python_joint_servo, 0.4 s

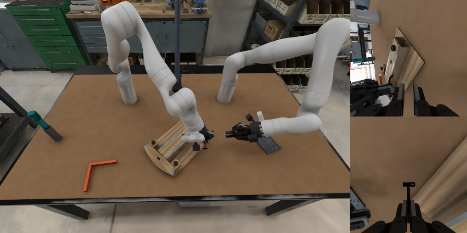R joints 29 45 -14 85 -18 41 -39, 466 119 111, -7 41 -91, -25 -89 -38, 4. L joints -37 53 -21 102 -34 66 54, 435 255 111, -18 -82 -54, 9 53 -84, 13. Camera 879 -33 772, -65 1 -76, 2 100 0
right.servo_j([0.500, 0.784, -0.251, 1.477, -0.308, 0.711, -0.679])
right.gripper.move(0.004)
left.servo_j([-0.638, 0.919, -0.375, 1.782, -0.586, 1.146, 0.938])
left.gripper.move(0.013)

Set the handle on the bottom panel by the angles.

right.servo_j([0.577, 0.696, -0.052, 1.524, -0.244, 0.840, -0.951])
right.gripper.move(0.000)
left.servo_j([-0.660, 0.765, -0.342, 1.790, -0.373, 1.049, 1.114])
left.gripper.move(0.009)
